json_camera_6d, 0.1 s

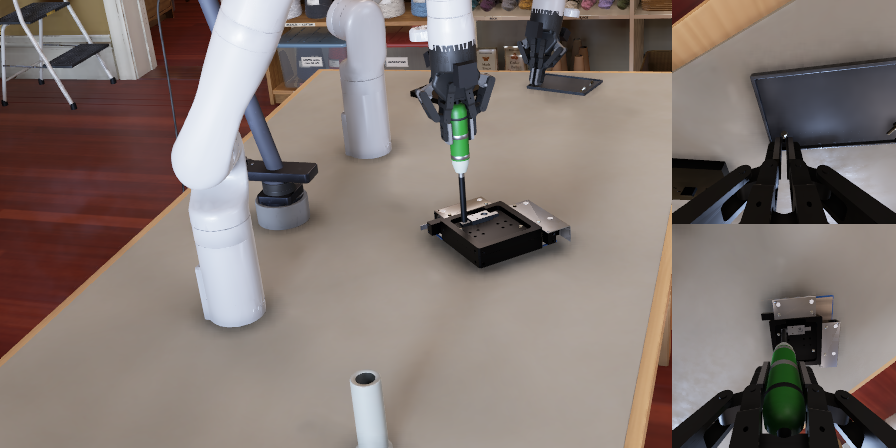R 200 -159 1696, 12 90 41, 94 -24 24, 31. L 474 -353 2437, -12 97 21, 71 23 -66, 5. Camera 851, -12 -89 -44
{"right": {"position": [0.200, -0.159, 1.696], "rotation": [-0.318, -0.358, 0.878, 0.940, -0.237, 0.244], "gripper": 0.031}, "left": {"position": [0.474, -0.353, 2.437], "rotation": [0.691, -0.065, 0.720, 0.712, 0.233, -0.663], "gripper": 0.005}}

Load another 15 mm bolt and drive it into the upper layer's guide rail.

{"right": {"position": [0.201, -0.154, 1.698], "rotation": [-0.319, -0.363, 0.876, 0.940, -0.241, 0.242], "gripper": 0.000}, "left": {"position": [0.473, -0.352, 2.438], "rotation": [0.690, -0.064, 0.721, 0.712, 0.234, -0.662], "gripper": 0.008}}
